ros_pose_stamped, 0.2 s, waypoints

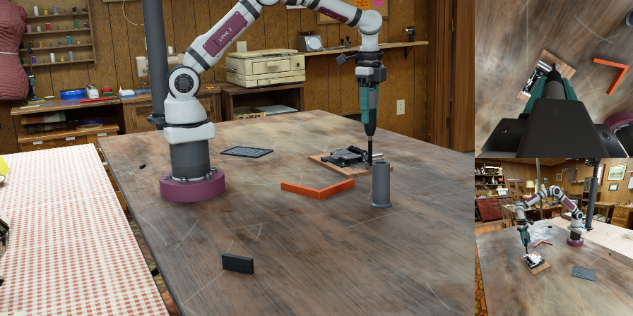R 479 -78 151, -1 2 -100, -88 -48 0, 33. Camera -315 -1402 450, 29 92 -25, 95 -32 -7
pose: {position: {x: 0.4793, y: -0.0784, z: 0.1512}, orientation: {x: -0.859, y: 0.512, z: 0.008, w: 0.005}}
gripper: {position: 0.0328}

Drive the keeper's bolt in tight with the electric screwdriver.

pose: {position: {x: 0.4789, y: -0.0788, z: 0.1451}, orientation: {x: -0.859, y: 0.512, z: 0.013, w: 0.000}}
gripper: {position: 0.0228}
